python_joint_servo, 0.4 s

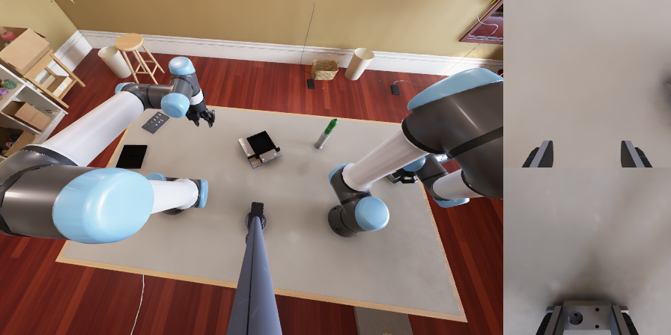R joints -68 2 142 144 90 171, 315 -688 31, 0 0 -100, 85 52 0, 39. L joints -3 -19 127 108 90 -2, 401 301 200, 0 0 -100, 0 -100 0, 57. Camera -100 7 842, 42 5 -91, 12 -99 0
right.servo_j([-1.180, 0.032, 2.479, 2.508, 1.571, 2.984])
right.gripper.move(0.039)
left.servo_j([-0.044, -0.323, 2.218, 1.888, 1.570, -0.043])
left.gripper.move(0.057)

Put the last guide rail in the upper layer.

right.servo_j([-1.179, -0.086, 2.433, 2.345, 1.571, 2.985])
right.gripper.move(0.029)
